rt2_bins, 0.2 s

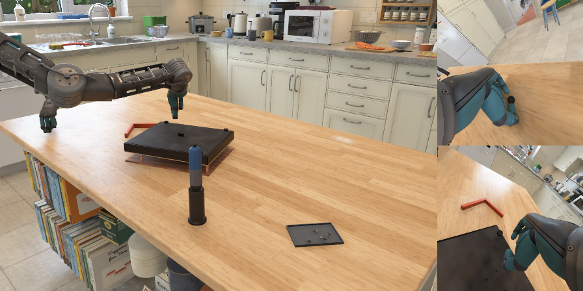R 643 -306 104, 2 3 -100, 37 93 4, 15, tips 18 26 106, 17 68 108, 7 43 74, -10 40 66. L 258 103 0, -1 -3 -100, 49 87 -3, 16, tips 18 -25 106, 17 -68 107, 6 -43 74, -10 -40 66. Base. Camera 74 -1481 521, 51 77 -38, 84 -55 -1

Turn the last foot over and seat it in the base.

0 128 128 128 128 128 128 214 128 128 128 128 128 128 128 128 128 128 128 128 127 128 126 128 128 128 214 128 128 128 128 128 128 128 128 128 128 128 128 128 128 128
